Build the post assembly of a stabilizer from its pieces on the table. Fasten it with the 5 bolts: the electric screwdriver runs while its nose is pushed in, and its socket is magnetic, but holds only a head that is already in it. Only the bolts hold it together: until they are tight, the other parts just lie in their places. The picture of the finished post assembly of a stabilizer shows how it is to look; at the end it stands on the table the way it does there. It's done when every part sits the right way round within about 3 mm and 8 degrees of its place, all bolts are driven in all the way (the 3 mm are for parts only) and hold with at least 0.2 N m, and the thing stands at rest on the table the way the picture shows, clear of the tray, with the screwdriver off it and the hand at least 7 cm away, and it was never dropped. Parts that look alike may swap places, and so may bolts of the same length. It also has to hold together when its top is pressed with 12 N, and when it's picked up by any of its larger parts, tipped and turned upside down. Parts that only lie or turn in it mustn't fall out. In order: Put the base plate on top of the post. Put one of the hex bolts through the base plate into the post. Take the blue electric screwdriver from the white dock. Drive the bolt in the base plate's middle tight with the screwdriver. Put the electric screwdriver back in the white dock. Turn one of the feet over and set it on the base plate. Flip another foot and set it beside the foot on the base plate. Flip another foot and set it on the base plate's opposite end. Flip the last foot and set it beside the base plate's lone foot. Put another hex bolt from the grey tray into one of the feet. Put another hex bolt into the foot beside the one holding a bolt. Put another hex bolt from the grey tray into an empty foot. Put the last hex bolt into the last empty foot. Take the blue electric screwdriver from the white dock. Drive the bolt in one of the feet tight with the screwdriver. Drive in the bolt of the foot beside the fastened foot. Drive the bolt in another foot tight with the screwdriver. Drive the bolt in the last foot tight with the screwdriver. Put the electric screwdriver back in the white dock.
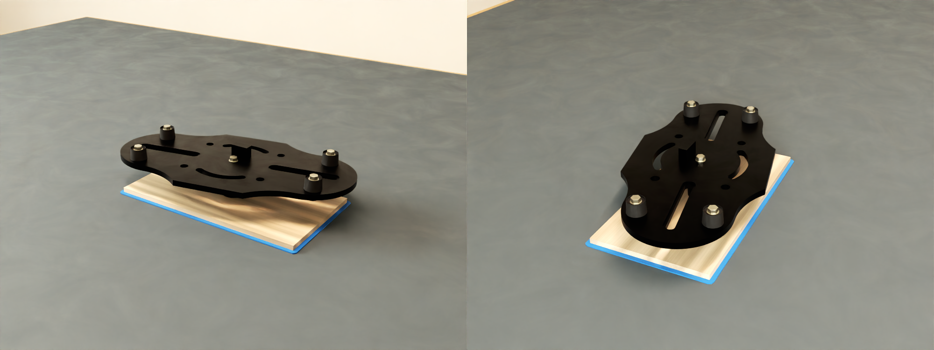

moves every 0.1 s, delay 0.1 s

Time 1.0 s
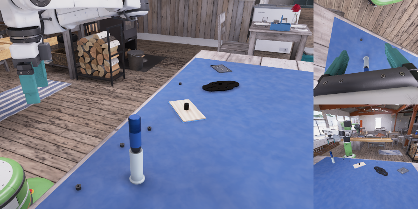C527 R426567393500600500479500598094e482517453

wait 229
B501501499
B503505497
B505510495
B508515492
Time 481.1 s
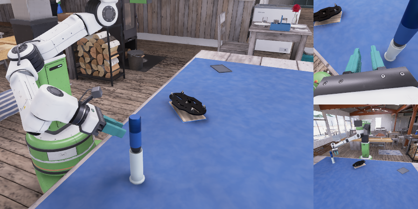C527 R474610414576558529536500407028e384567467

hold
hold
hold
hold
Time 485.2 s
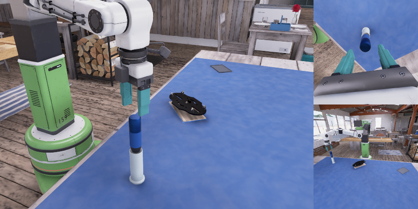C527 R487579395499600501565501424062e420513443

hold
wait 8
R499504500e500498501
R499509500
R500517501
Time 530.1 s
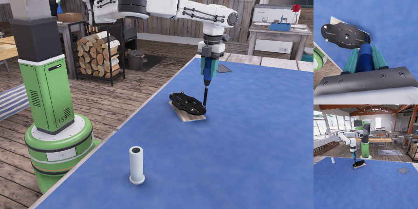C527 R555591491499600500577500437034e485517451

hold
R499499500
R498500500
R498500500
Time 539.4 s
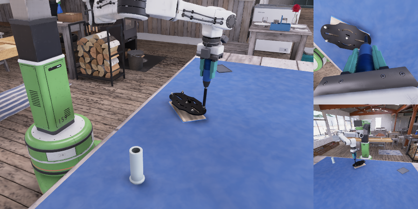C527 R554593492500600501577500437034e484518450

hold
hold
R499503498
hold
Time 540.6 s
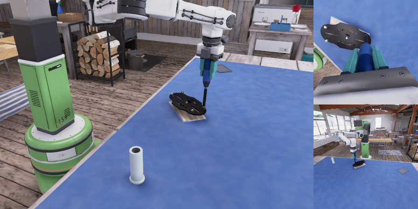C527 R554593492500600501577501437034e484518450

hold
hold
hold
hold
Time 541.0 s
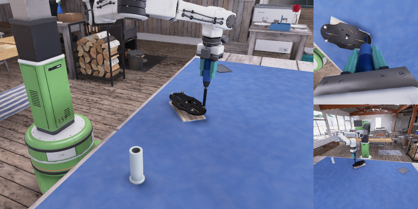C527 R554593492500600501577500437034e484518450

hold
hold
hold
hold
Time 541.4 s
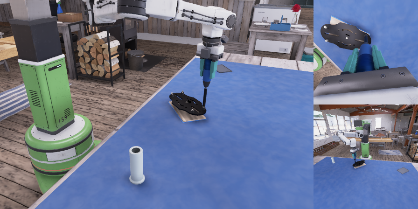C527 R554593492500600501577500437034e484518450

hold
hold
hold
hold
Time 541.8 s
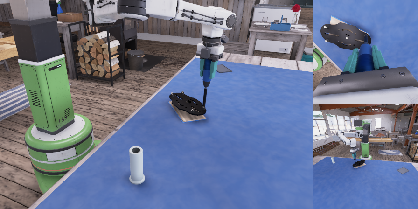C527 R554593492500600501577501437034e484518450

hold
hold
hold
hold
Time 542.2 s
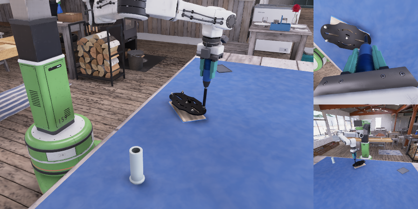C527 R554593492500600501577501437034e484518450

hold
hold
hold
hold
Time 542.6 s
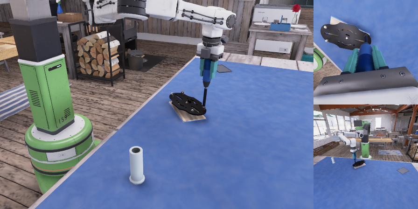C527 R554593492500600501577500437034e484518450

hold
hold
hold
hold
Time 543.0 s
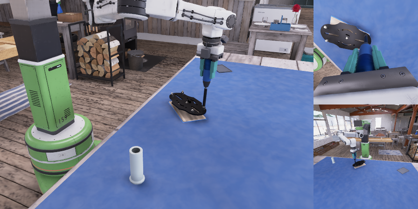C527 R554593492500600501577500437034e484518450

hold
hold
hold
hold
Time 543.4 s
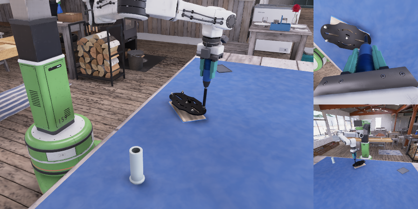C527 R554593492500600501577501437034e484518450

hold
hold
hold
hold
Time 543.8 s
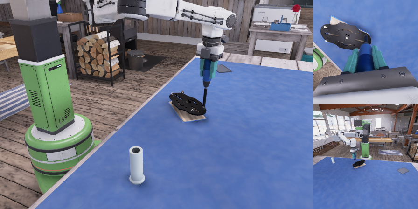C527 R554593492500600501577500437034e484518450

hold
hold
hold
hold
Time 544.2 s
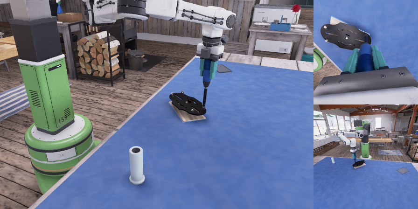C527 R554593492500600501577500437034e484518450

hold
hold
hold
hold
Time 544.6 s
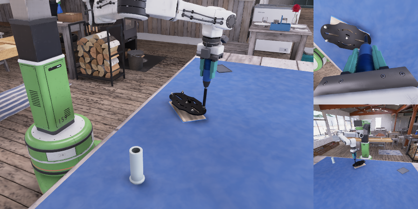C527 R554593492500600501577500437034e484518450

hold
hold
hold
hold
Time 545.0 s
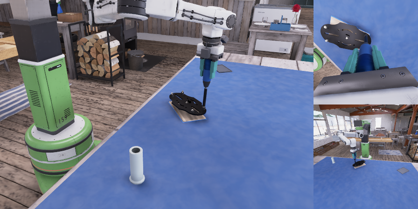C527 R554593492500600501577500437034e484518450

hold
R500502499
R500501499
R499501499
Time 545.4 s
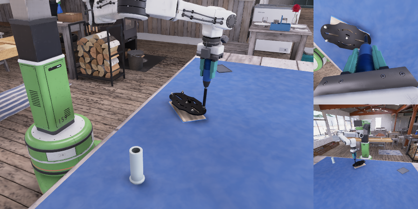C527 R554592492500600500577501437034e484518450

R499501499
R500500499
hold
hold
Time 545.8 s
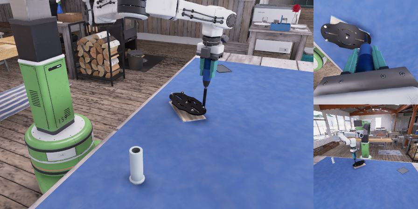C527 R554592491499600500577501437034e484518450

R500501500
hold
hold
hold
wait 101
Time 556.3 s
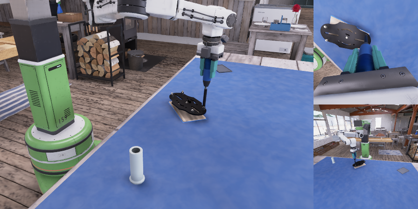C527 R554592491500600500577500437034e484517450

hold
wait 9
R500500500
hold
hold
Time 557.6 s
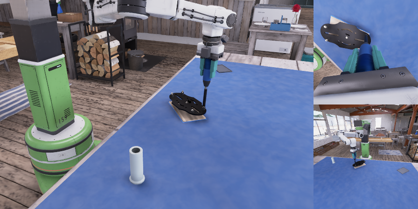C527 R554592491499600500577500437034e485517451

R500499500
hold
hold
R501499500
R502499500
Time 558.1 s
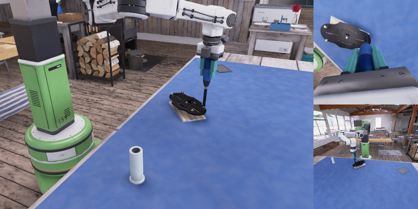C527 R554592491499600500577500437034e485517451

hold
R502500500
hold
R501499500
